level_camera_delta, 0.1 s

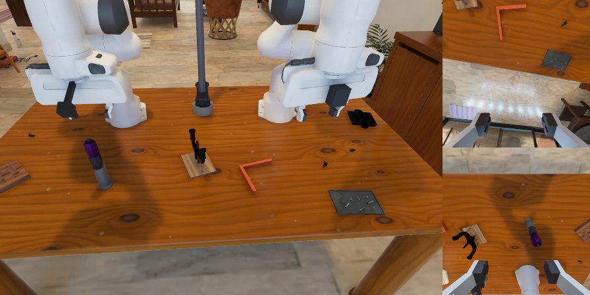R -315 338 546, 0 100 0, -100 0 -7, 71. L 217 297 491, 0 100 0, 97 0 25, 65. Camera 669, 1 63 78, 100 -1 0

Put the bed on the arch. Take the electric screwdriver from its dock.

R471523528500500500491 L540513516500482500491
